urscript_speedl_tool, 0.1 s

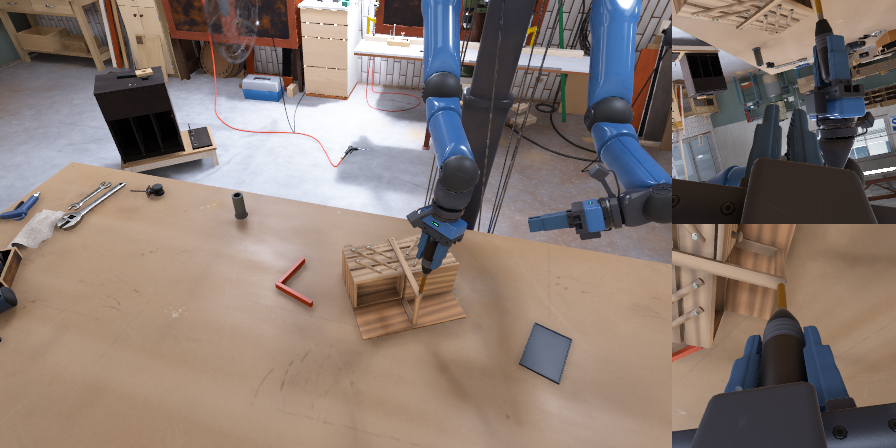R 209 686 648, -15 98 -11, 64 1 -77, 33. L 428 589 655, -84 47 28, -48 -40 -78, 10. Base. Camera 948, -1 67 75, 100 1 0

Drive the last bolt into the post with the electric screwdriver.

speedl(in_tool([0.000, 0.000, 0.000, 0.00, 0.00, 0.00]), a=5) # right
rq_move(255) # right
speedl(in_tool([0.000, 0.000, 0.000, 0.00, 0.00, 0.00]), a=5) # left
rq_move(228) # left
set_base([0.000, 0.000, 0.00])
